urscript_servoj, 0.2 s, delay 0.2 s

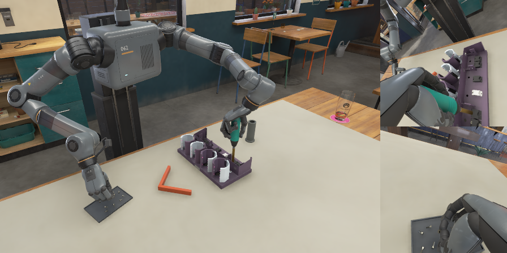R joints -40 48 -5 126 15 -45 72, 367 -376 31, 10 33 -94, 81 -57 -11, 0, tips 17 38 107, 24 50 109, 6 44 67, -13 42 60. L joints 69 33 -59 67 104 -95 -107, 597 78 171, 15 -3 -99, 86 50 12, 28, tips 17 -25 123, 26 -70 124, 6 -69 124, -14 -43 56. Torso joints 679. Base. Camera 1042 -695 731, -57 64 -51, 75 66 -1
servoj([-0.7046, 0.8380, -0.0865, 2.2062, 0.2595, -0.7874, 1.2554]) # right
rq_move(255) # right
set_thumb([0.017, 0.038, 0.107]) # right
set_index([0.024, 0.050, 0.109]) # right
set_middle([0.006, 0.044, 0.067]) # right
set_ring([-0.013, 0.042, 0.060]) # right
servoj([1.2032, 0.5745, -1.0256, 1.1611, 1.8188, -1.6601, -1.8675]) # left
rq_move(181) # left
set_thumb([0.017, -0.025, 0.123]) # left
set_index([0.026, -0.070, 0.124]) # left
set_middle([0.006, -0.069, 0.124]) # left
set_ring([-0.014, -0.043, 0.056]) # left
set_torso([0.679])
set_base([0.000, 0.000, 0.0000])

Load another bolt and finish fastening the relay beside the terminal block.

servoj([-0.6738, 0.9679, -0.0356, 2.2702, 0.6863, -0.7155, 1.2303]) # right
set_thumb([0.018, 0.041, 0.106]) # right
set_index([0.024, 0.047, 0.107]) # right
servoj([1.1963, 0.5654, -1.0303, 1.1478, 1.8119, -1.6537, -1.8779]) # left
rq_move(222) # left
set_thumb([0.020, -0.052, 0.114]) # left
set_index([0.026, -0.056, 0.121]) # left
set_middle([0.005, -0.058, 0.120]) # left
set_ring([-0.013, -0.042, 0.057]) # left
set_torso([0.678])
set_base([0.000, 0.000, 0.0004])
